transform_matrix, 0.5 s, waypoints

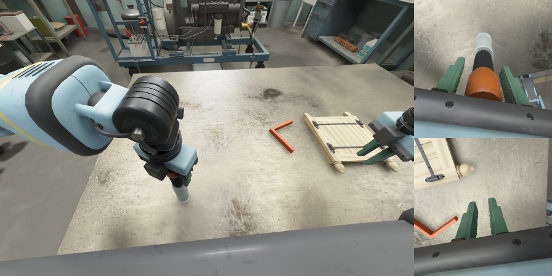R 374 -472 912, 0 0 -100, -100 5 0, 18. L 359 59 928, 0 1 -100, -50 -87 -1, 56. Base. Head -5 52. Camera 200 -7 1272, 61 -5 -79, -9 -100 0
right matrix: -0.055 -0.999 0.002 0.374 -0.998 0.055 -0.005 -0.472 0.005 -0.003 -1.000 0.912; gripper: 0.018
left matrix: 0.868 -0.496 0.001 0.359 -0.496 -0.868 0.006 0.059 -0.002 -0.006 -1.000 0.928; gripper: 0.056
base: 0.000 0.000 0.000
head: -0.087 0.906

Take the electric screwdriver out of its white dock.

right matrix: -0.055 -0.999 0.002 0.374 -0.999 0.055 -0.005 -0.471 0.005 -0.002 -1.000 0.912
left matrix: 0.869 -0.495 0.002 0.360 -0.495 -0.869 0.004 0.059 -0.001 -0.005 -1.000 0.913
